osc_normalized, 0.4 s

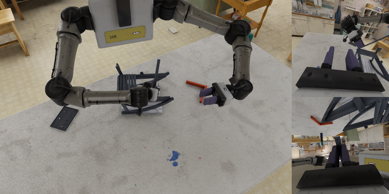R 389 63 252, -62 52 -59, -60 -80 -8, 11. L 540 250 313, 0 -100 1, -100 0 0, 34. Base. Camera 1079 -132 1064, -62 14 -77, 25 97 -2

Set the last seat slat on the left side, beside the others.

[-0.248, -0.011, -0.079, -0.453, -0.367, 0.405, 1.00, -0.001, 0.001, -0.002, 0.000, 0.000, 0.000, 0.27, 0.000, 0.000, 0.000]
